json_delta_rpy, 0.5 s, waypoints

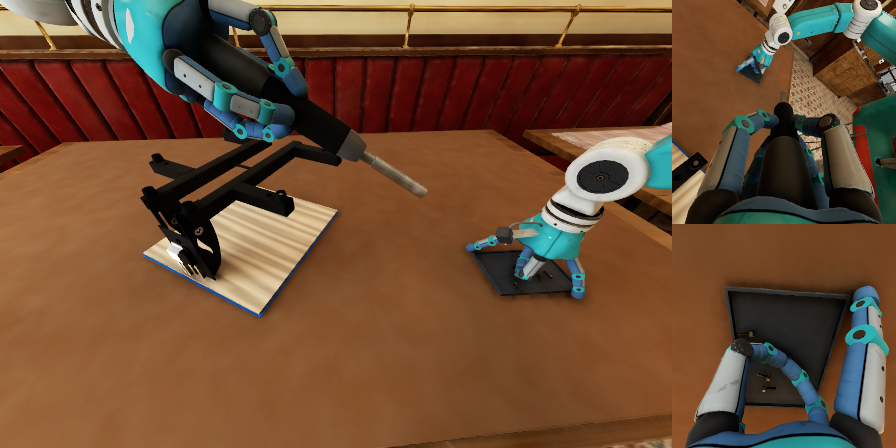R 484 -269 763, 0 0 -100, 90 -43 0, 0, tips 0 -5 110, 87 0 116, 0 5 110, -85 0 116. L 365 107 1059, 2 -89 -46, 0 -46 89, 22, tips 0 17 123, 17 0 123, 0 -18 122, -18 0 123. Base. Head 12 42. Camera 158 18 1115, 73 16 -67, 21 -98 0

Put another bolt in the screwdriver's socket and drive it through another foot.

{"right": {"position": {"x": -6.2, "y": 6.7, "z": 38.9}, "rotation": {"roll": 1.5, "pitch": 0.3, "yaw": 0.5}, "thumb": {"thumb_x": 0.0, "thumb_y": 2.0, "thumb_z": -2.0}, "index": {"index_x": -0.3, "index_y": 0.0, "index_z": 0.0}, "middle": {"middle_x": 0.0, "middle_y": -4.0, "middle_z": -3.0}, "ring": {"ring_x": 0.2, "ring_y": 0.0, "ring_z": 0.7}}, "left": {"position": {"x": 0.3, "y": -0.2, "z": 0.9}, "rotation": {"roll": -0.1, "pitch": 0.0, "yaw": 0.0}, "grip": 0.06, "thumb": {"thumb_x": 0.0, "thumb_y": -30.0, "thumb_z": -22.0}, "index": {"index_x": -41.0, "index_y": 3.0, "index_z": -36.0}, "middle": {"middle_x": -0.5, "middle_y": 39.1, "middle_z": -31.7}, "ring": {"ring_x": 42.0, "ring_y": 3.0, "ring_z": -36.0}}, "head": {"pan": 0.1, "tilt": -0.1}}
